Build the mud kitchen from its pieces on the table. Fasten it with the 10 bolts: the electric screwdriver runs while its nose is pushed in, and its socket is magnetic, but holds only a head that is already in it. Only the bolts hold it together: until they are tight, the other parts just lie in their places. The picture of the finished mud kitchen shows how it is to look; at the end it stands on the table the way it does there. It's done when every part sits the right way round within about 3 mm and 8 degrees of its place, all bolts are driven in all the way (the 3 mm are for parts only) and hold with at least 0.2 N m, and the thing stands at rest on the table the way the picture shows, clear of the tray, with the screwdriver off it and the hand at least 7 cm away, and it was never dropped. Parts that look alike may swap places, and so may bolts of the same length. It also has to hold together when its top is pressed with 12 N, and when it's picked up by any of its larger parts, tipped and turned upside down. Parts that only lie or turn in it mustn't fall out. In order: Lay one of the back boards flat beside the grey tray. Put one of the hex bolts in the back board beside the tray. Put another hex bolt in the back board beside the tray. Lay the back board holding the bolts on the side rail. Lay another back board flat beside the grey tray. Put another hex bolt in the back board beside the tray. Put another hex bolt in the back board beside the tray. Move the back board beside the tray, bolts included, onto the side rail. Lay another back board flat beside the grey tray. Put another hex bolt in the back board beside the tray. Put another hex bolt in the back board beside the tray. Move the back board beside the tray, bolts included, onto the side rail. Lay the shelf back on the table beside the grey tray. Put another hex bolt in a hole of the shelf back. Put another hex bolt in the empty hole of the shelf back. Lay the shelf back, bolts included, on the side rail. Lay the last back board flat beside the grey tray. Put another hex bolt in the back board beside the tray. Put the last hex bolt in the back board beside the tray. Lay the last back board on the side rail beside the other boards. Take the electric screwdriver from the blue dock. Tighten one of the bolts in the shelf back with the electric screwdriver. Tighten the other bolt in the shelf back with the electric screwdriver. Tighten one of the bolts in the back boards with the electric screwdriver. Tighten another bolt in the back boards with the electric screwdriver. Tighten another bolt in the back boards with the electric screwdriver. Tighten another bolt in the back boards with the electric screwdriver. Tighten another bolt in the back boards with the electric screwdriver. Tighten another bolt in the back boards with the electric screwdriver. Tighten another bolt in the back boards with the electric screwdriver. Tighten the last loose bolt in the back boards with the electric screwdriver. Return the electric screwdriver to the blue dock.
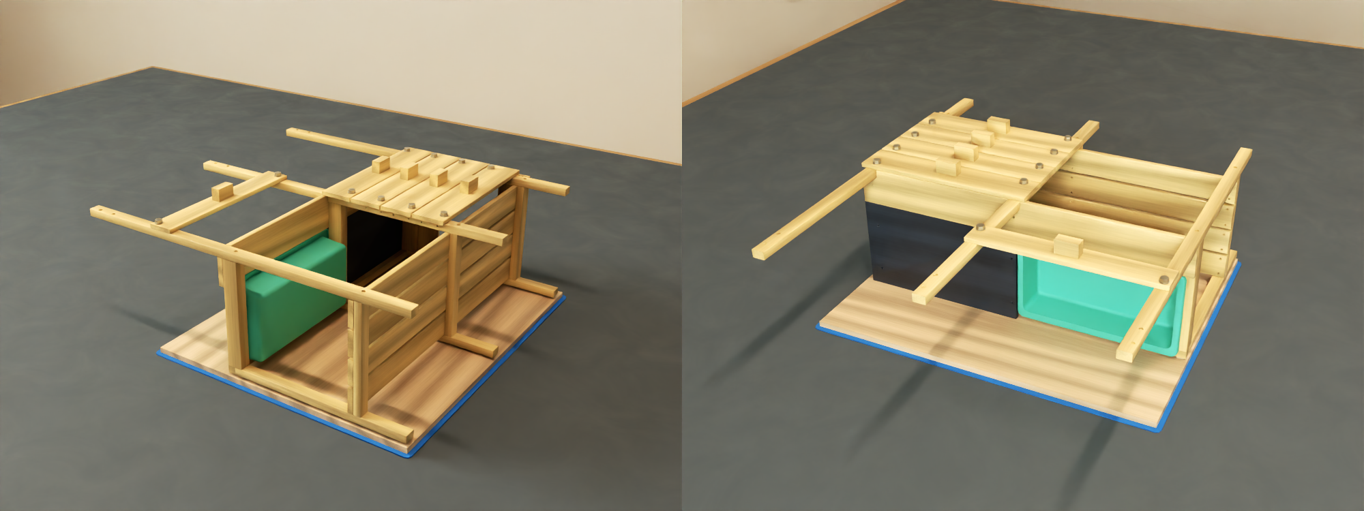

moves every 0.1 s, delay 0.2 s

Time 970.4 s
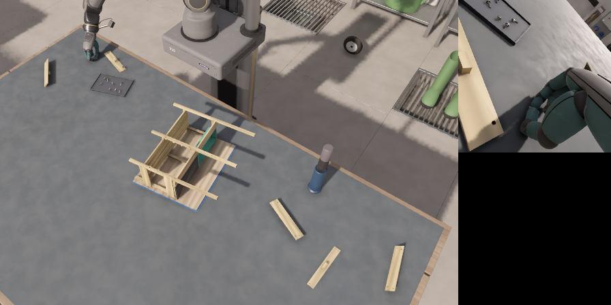C553 R359784583508600496463499407000t515534588i516545589m505537559e409685577

Rt500501500i500499500m500500497
hold
Ri500498500m500500499
hold
